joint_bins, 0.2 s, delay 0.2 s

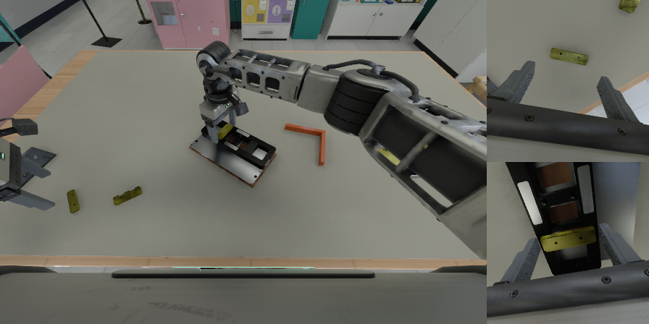R joints 75 -4 -84 57 -106 88 5, 494 61 45, 0 0 -100, -83 56 0, 81. L joints 117 106 -122 119 -99 88 -39, 278 455 83, 0 0 -100, -82 -58 0, 86. Torso joints 350. Base. Head 0 57. Camera 110 0 450, 55 0 -84, 0 -100 0

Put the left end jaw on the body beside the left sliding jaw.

133 130 130 133 131 133 130 187 123 127 122 127 124 118 129 199 128 128 128 128 128 128
